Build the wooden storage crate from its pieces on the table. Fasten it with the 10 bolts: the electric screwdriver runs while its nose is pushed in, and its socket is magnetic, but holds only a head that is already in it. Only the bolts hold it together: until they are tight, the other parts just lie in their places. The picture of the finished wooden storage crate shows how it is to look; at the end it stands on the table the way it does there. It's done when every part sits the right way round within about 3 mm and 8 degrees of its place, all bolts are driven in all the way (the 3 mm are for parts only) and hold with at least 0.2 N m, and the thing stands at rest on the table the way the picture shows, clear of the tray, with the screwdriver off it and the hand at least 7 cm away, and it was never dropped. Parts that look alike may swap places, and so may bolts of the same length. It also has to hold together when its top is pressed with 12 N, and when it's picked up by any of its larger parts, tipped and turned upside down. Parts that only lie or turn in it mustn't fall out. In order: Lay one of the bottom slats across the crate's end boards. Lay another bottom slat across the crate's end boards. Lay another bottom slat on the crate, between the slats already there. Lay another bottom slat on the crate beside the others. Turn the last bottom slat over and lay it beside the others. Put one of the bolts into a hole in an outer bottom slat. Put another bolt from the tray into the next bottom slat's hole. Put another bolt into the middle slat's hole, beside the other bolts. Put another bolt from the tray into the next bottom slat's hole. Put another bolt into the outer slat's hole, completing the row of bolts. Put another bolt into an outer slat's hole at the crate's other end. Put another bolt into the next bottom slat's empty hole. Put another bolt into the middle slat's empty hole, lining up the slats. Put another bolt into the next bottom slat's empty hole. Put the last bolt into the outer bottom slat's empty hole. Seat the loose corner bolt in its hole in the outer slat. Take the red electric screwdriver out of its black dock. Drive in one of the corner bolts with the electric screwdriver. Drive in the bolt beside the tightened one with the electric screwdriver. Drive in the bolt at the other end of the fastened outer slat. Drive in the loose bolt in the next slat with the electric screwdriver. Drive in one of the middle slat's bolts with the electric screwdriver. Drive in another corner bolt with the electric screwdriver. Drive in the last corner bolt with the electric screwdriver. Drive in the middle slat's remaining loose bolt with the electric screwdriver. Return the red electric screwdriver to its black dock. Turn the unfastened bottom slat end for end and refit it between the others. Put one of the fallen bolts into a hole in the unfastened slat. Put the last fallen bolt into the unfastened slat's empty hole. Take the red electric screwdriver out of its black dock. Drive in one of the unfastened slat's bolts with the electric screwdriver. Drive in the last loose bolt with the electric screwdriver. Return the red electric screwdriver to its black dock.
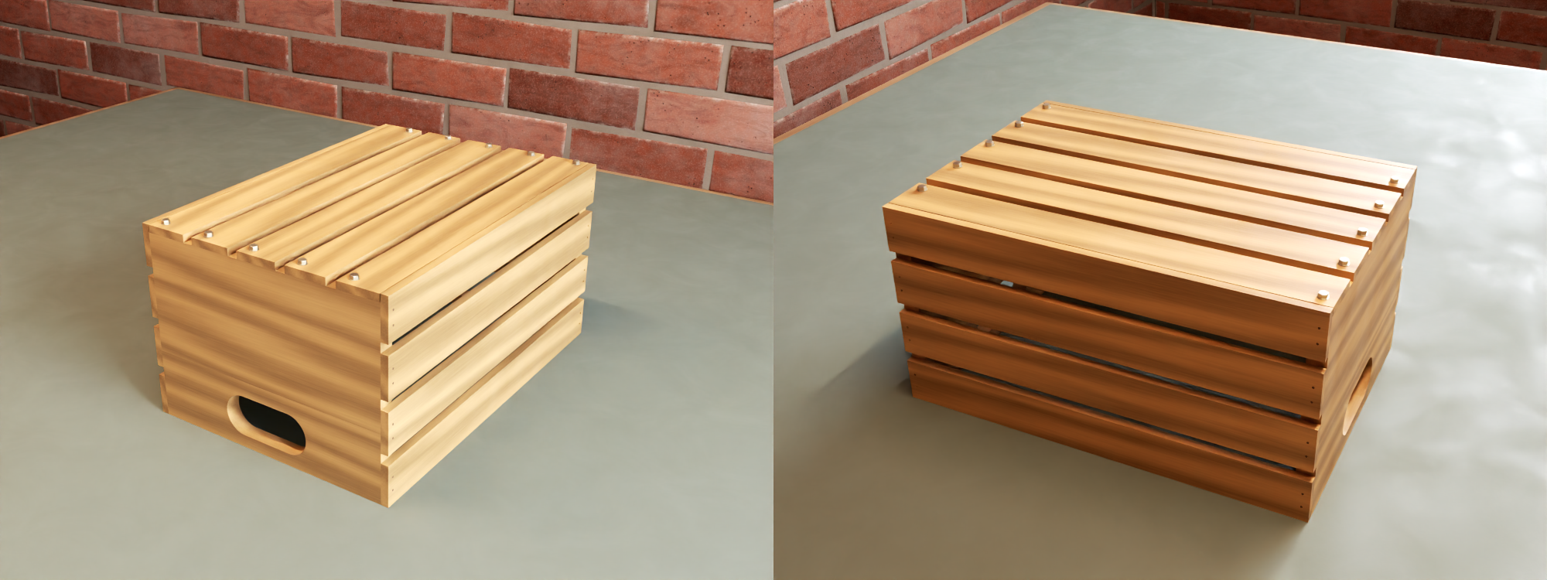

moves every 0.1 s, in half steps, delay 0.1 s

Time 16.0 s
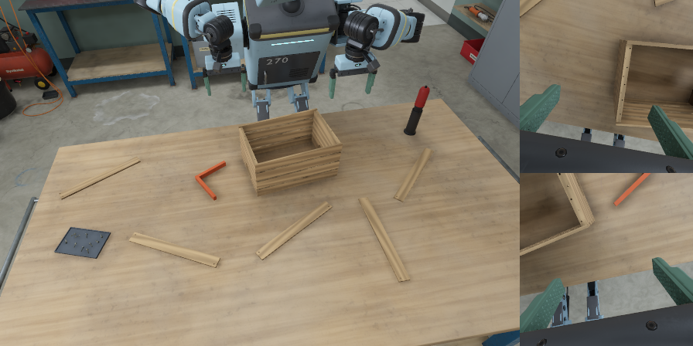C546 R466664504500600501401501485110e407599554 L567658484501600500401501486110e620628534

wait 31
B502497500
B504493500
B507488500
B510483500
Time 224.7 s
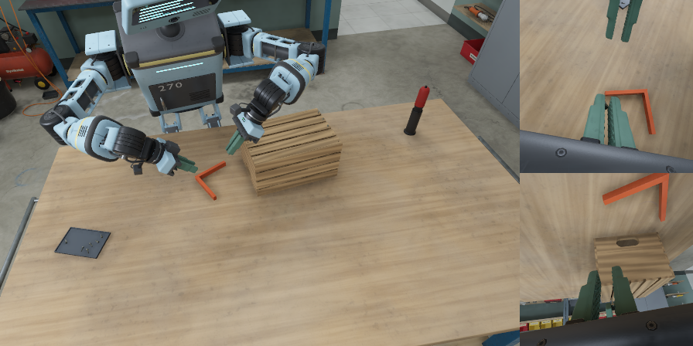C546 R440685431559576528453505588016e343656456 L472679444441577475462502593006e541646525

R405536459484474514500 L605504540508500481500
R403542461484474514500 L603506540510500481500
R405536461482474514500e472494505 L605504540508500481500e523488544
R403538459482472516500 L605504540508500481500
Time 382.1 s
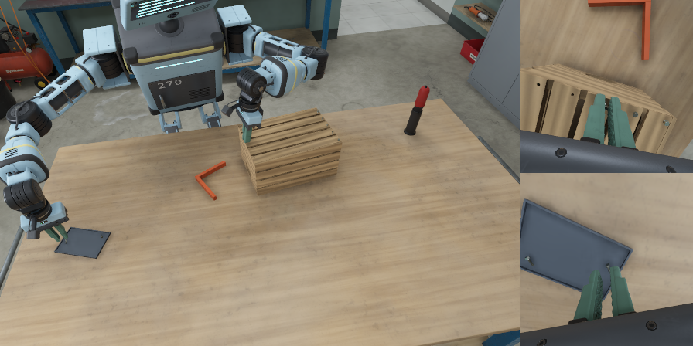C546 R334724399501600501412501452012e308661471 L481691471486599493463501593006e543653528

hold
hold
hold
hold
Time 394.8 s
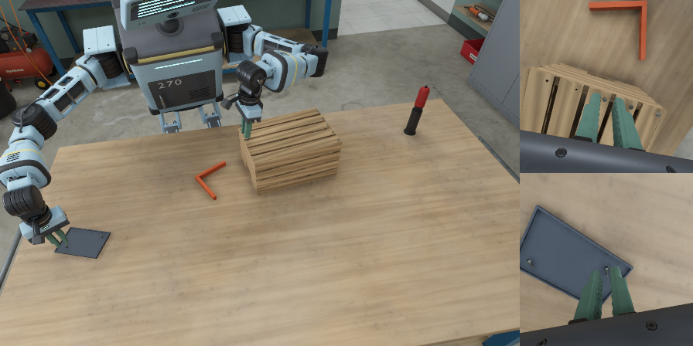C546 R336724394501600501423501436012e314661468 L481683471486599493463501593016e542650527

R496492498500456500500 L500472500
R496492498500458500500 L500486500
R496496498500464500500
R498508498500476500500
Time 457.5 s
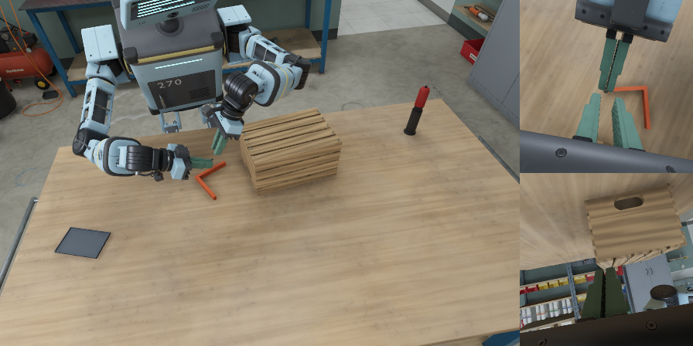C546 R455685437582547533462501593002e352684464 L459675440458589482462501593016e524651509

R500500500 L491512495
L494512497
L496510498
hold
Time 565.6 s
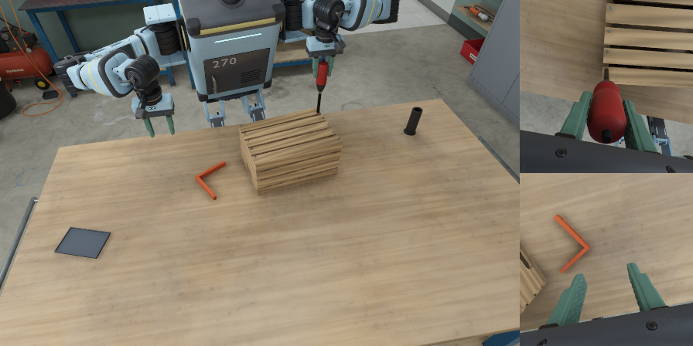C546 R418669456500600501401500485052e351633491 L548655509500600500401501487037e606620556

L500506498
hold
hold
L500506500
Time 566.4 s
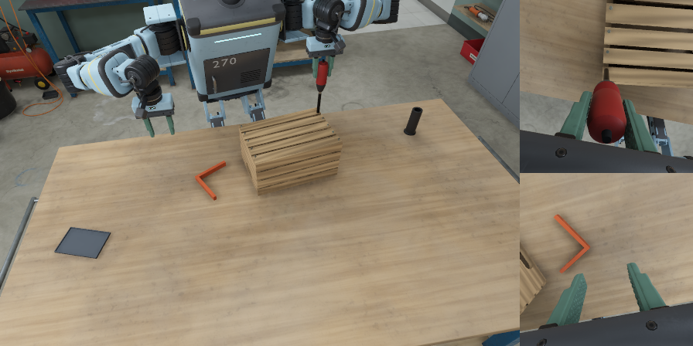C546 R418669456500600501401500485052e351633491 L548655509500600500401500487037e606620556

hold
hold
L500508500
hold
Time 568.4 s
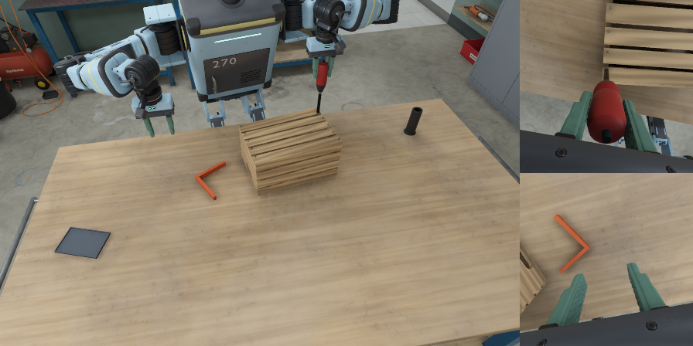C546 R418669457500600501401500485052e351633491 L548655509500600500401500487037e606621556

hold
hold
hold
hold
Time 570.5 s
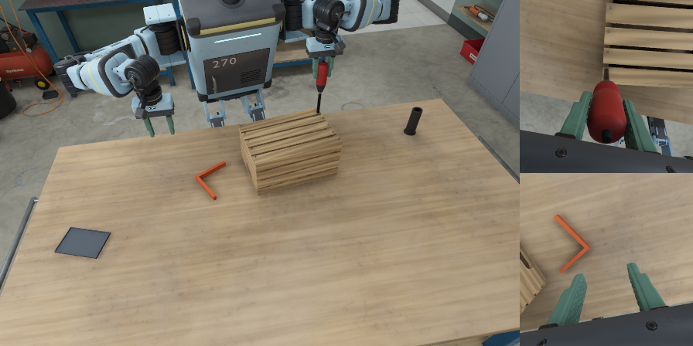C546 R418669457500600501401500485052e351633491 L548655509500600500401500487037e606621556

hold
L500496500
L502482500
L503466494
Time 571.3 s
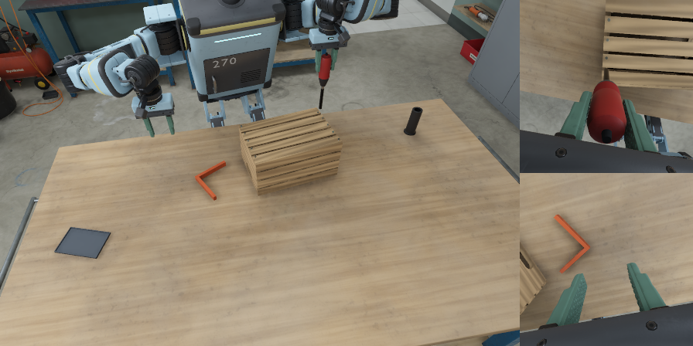C546 R418669456500600501401500485052e351633491 L549647503500600500401500487037e604616554

L510516463
L504510479
L501502494
hold
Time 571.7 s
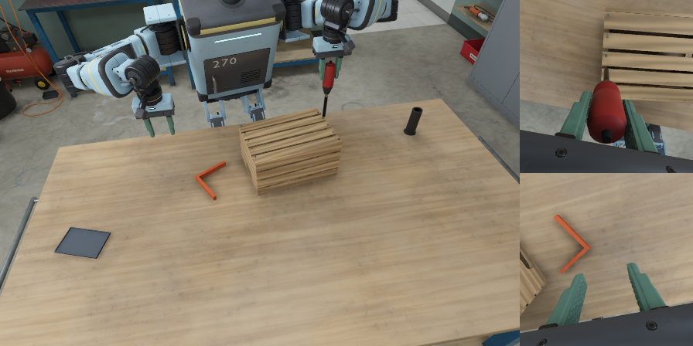C546 R418669456500600501401500485052e351633491 L551650496500600500401500487037e602616550

hold
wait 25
L500500502
L499504508
L499508512
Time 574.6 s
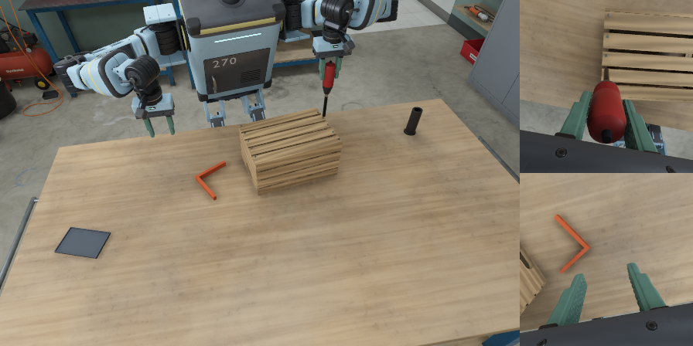C546 R418669456500600501401500485052e351633491 L551650496500600500401500487037e602616550

L499508510
L499508506
L498506504
L500506502
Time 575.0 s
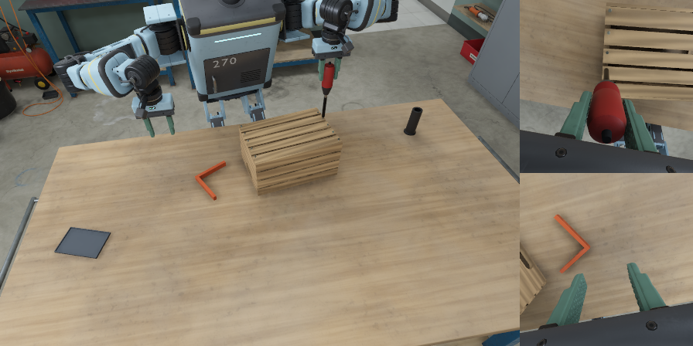C546 R418669456500600501401500485052e351633491 L551652499500600500401500487037e603618552

L500506500
L500508500
L500508500
hold
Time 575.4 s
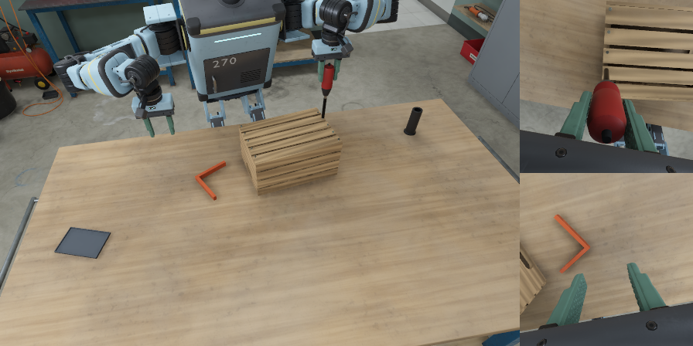C546 R418669456500600501401500485052e351633491 L551653499500600500401500487037e603618552

hold
L502506500
hold
hold
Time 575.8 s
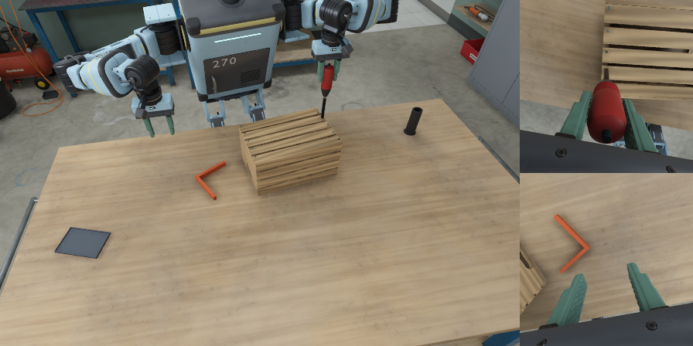C546 R418669456500600501401500485052e351633491 L551653499499600500401500487037e603618552

hold
L502506498
L500506498
hold
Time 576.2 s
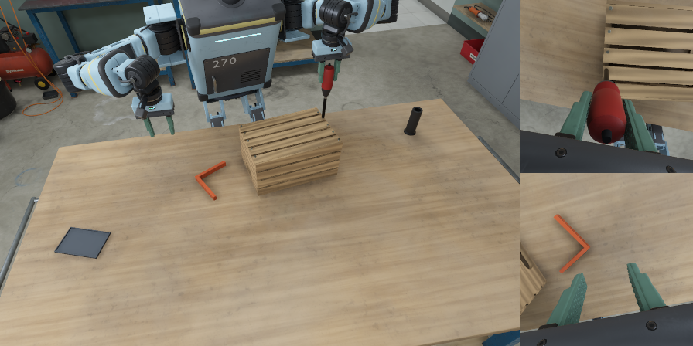C546 R418669456500600501401500485052e351633491 L551653499500600500401500487037e603618552

L500504500
hold
L500506500
hold
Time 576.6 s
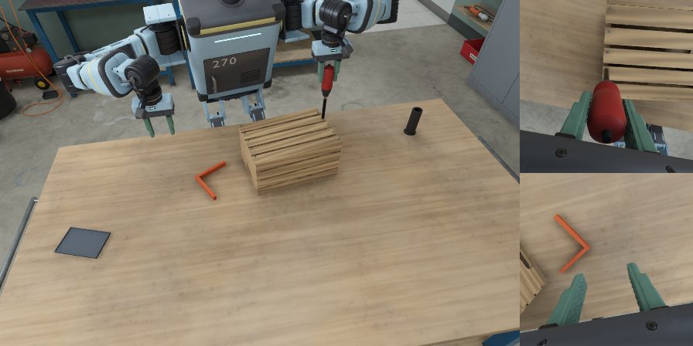C546 R418669456500600501401500485052e351633491 L551654499500600500401500487037e603619552

hold
hold
hold
hold
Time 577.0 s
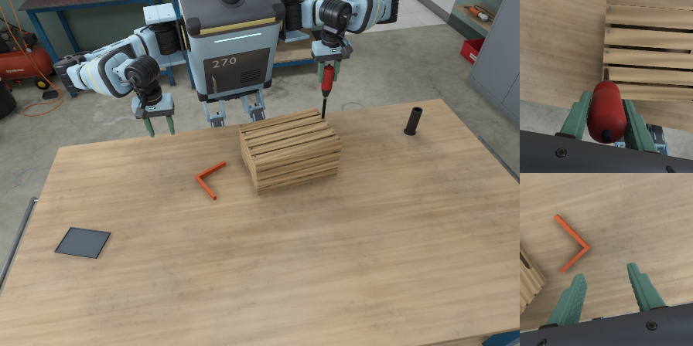C546 R418669456500600501401500485052e351633491 L551654499500600500401500487037e604619552

hold
L500506498
hold
hold
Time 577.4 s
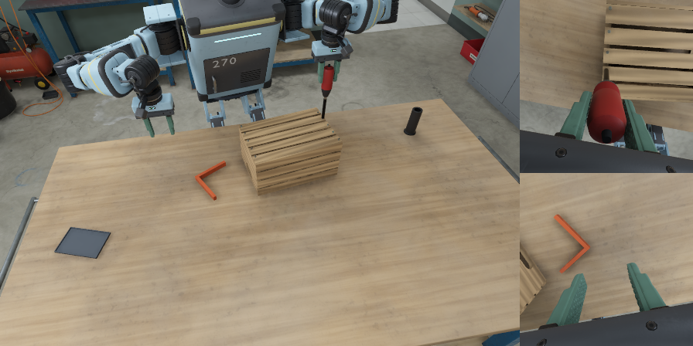C546 R418669456500600501401500485052e351633491 L551654499500600500401500487037e603619552

hold
hold
L500506500
hold
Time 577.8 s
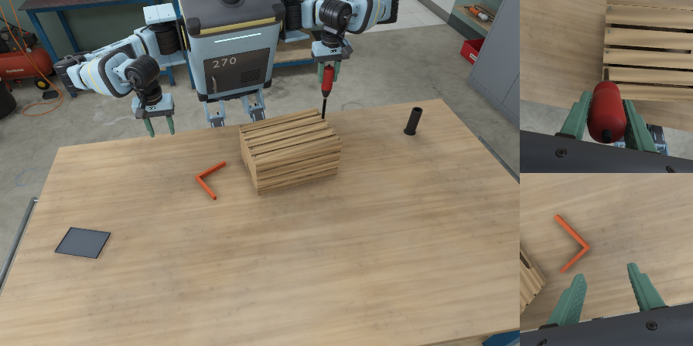C546 R418669456500600501401500485052e351633491 L551654499500600500401500487037e603619552

hold
hold
hold
hold
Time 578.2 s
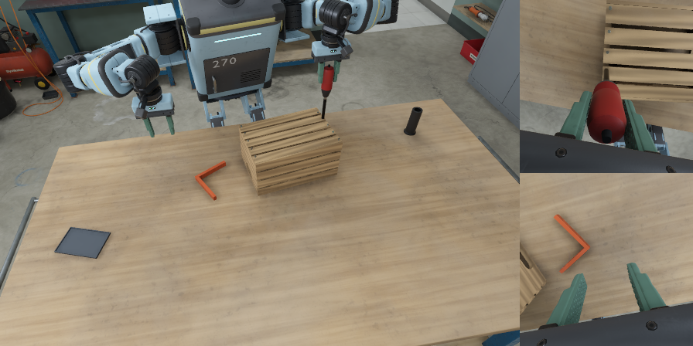C546 R418669456500600501401500485052e351633491 L551654499500600500401500487037e604619552

L500506498
hold
hold
L500506500
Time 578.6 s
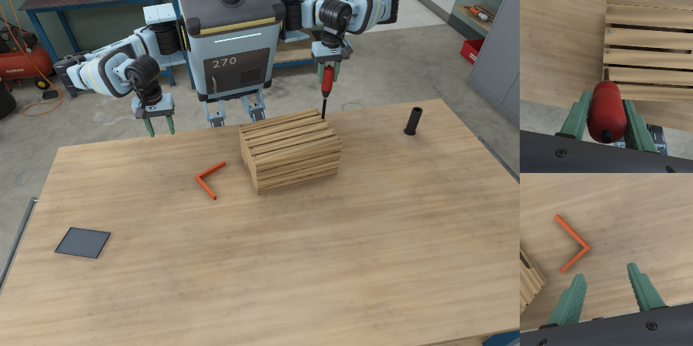C546 R418669457500600501401500485052e351633491 L551654499500600500401500487037e603619552

hold
hold
hold
hold
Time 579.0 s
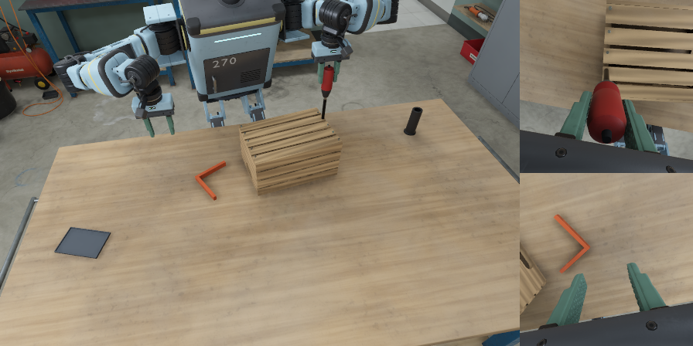C546 R418669456500600501401500485052e351633491 L551654499500600500401500487037e604619552

hold
L500506498
hold
hold
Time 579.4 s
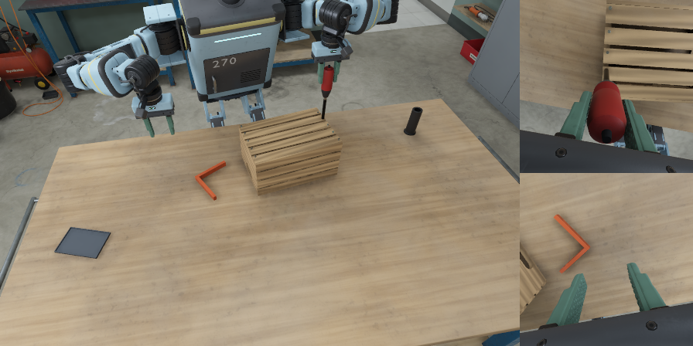C546 R418669456500600501401500485052e351633491 L551655499500600500401500487037e604619552

L500506500
hold
hold
hold
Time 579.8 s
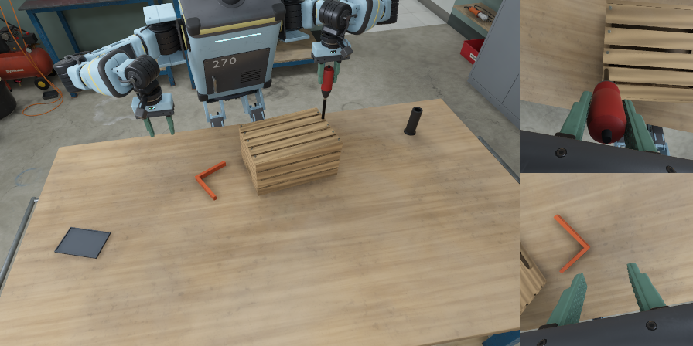C546 R418669456500600501401500485052e351633491 L551655499500600500401500487037e604619552

hold
hold
L500506498
hold
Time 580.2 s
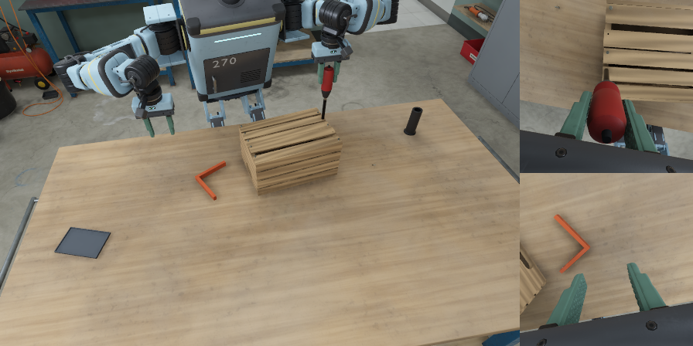C546 R418669456500600501401500485052e351633491 L551655499500600500401500487037e604619552

L500506500
hold
hold
hold
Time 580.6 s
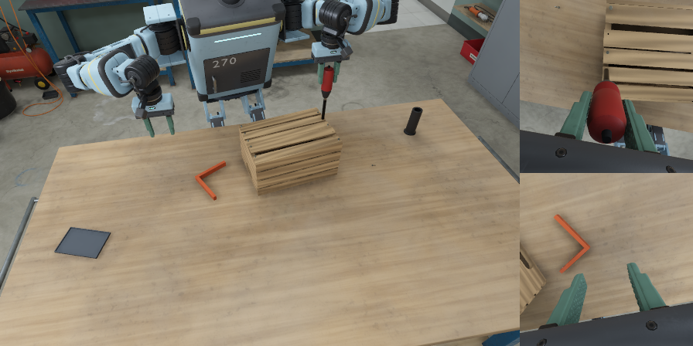C546 R418669456500600501401500485052e351633491 L551655499500600500401500487037e604619552

hold
L500506498
hold
hold
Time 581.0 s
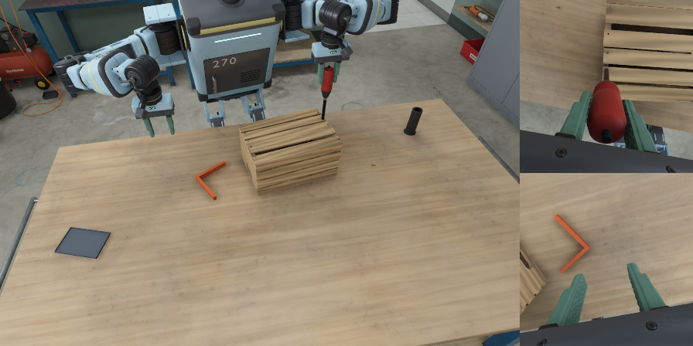C546 R418669456500600501401500485052e351633491 L551655499500600500401500487037e604619552

hold
hold
L500506500
hold
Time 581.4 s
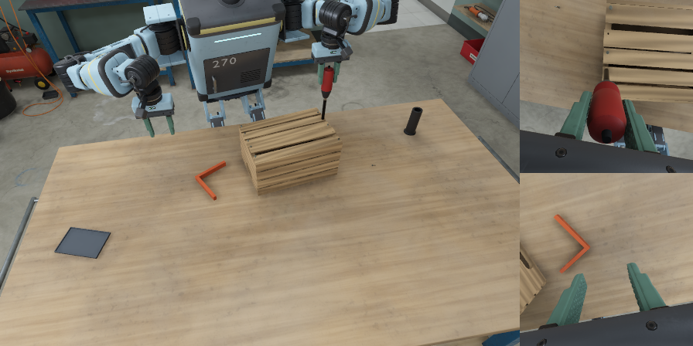C546 R418669456500600501401500485052e351633491 L551655499500600500401500487037e604619552

L500494500
L500478498
L503460490
L505448477e486468487
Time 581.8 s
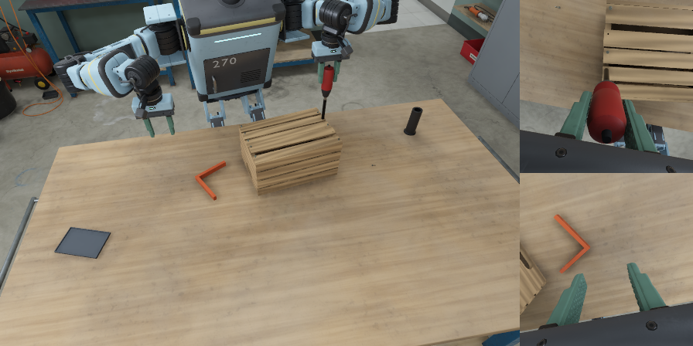C546 R418669456500600501401500485052e351633491 L551653499500600500401500487037e603619552

Re500500500 L508470461e484466486
L512498450
L513514456500500498500
L510508469
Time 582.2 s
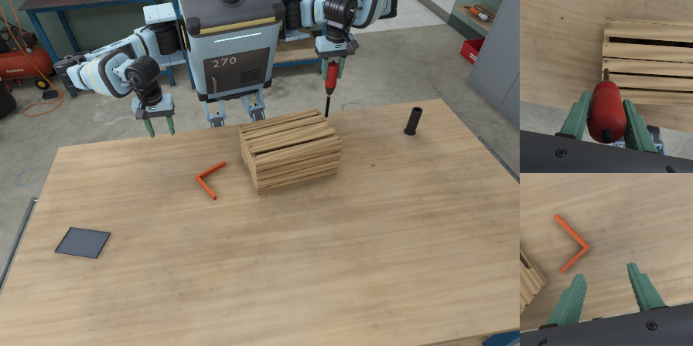C546 R418670457500600501401500485052e351633491 L553648491500600500401500487037e600614548

L504508485
hold
hold
L500498500
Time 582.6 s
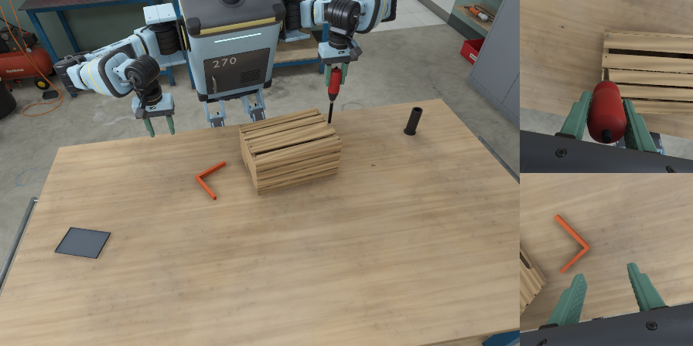C546 R418669456500600501401500485052e351633491 L554649487501600500401501487037e599614546

hold
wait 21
R506500503 L502494502
R523498509 L507478507
R546494519500496500500 L520466518
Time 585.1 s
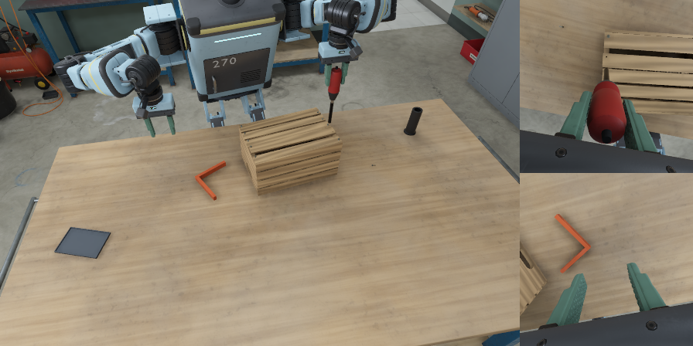C546 R419669457500600501401500485052e351633491 L555649487501600500401501487037e599614546

R572492530500494500500 L543466539e522486548
R591490536500494500500 L563472557e531482573
R597488539500492500500 L571474560
R597490541502492500500 L565480555
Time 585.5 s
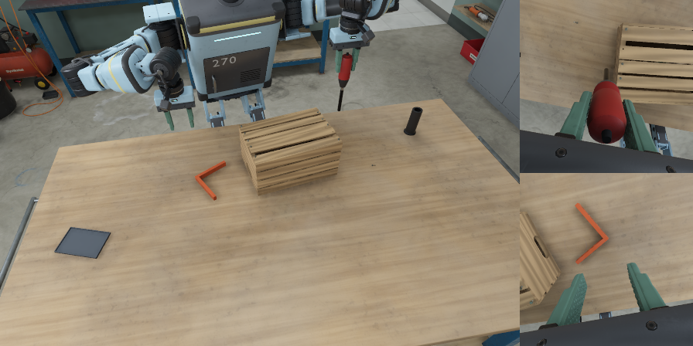C546 R436667463500600500402500481052e360632483 L565642496501600499401501487037e604611556

R597492539502492500500e583486454 L549486543502500500500
R597490537500492498500e584466462 L531486527e508502531
R595490539500492498500 L514492513
R595486541500492500500
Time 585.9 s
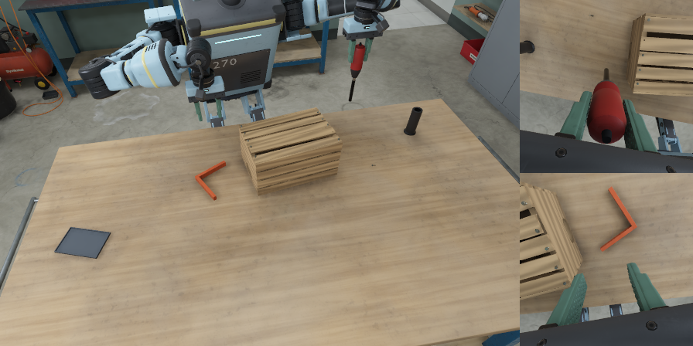C546 R455666471500600501403500475052e379628473 L575640504501600500401501487037e608614567

R599490539500492500500
R599490537500492498500e601480488
R597490539500492498500
R595490539500492498500
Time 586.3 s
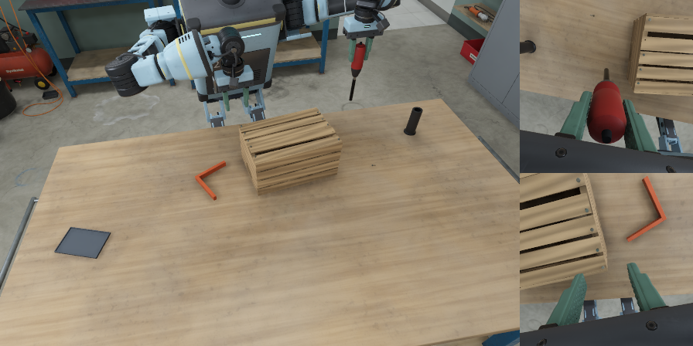C546 R479662481500600501405500469052e401623469 L575639504501600500401501487037e608613568

R593494539500492500500
R595490539500492500500
R593490539500494498500 L500496500
R583490537500494498500e581484525
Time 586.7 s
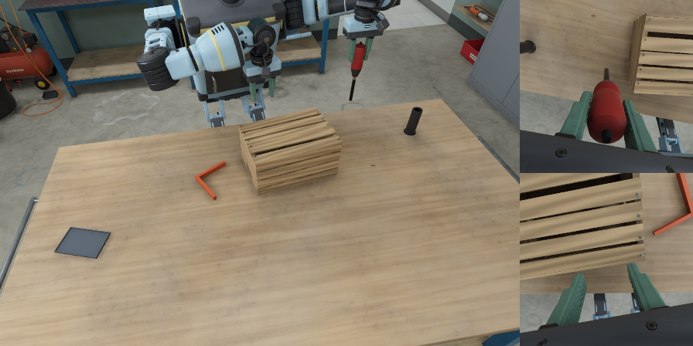C546 R500661490499600501407500463052e424620470 L575639504501600500401501487037e608612568

R562492527 Le500506498
R540496515500496498500e540492515
R517500506 Le500508496
R506492501e502488504
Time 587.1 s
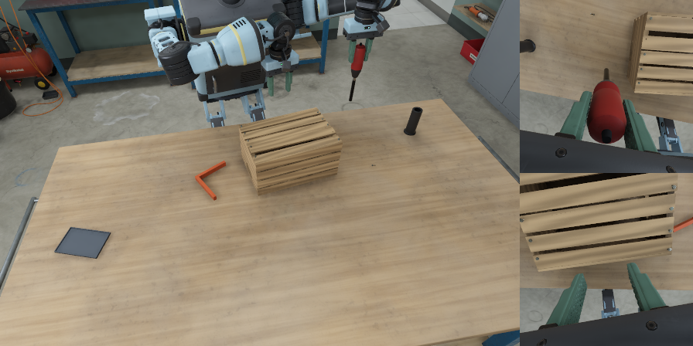C546 R513658495500600500408500460052e439619474 L575638505501600500401501487037e608613568

Le502508496
R500494500
hold
hold
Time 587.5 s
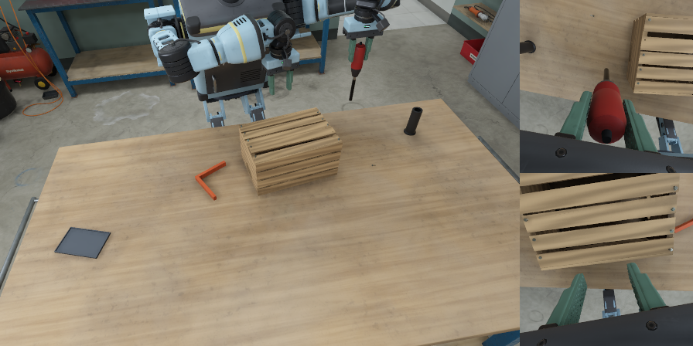C546 R513659495500600501408500460052e439618475 L575639505501600500401501487037e608613568

hold
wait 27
B500502499
B501507498
B501512496
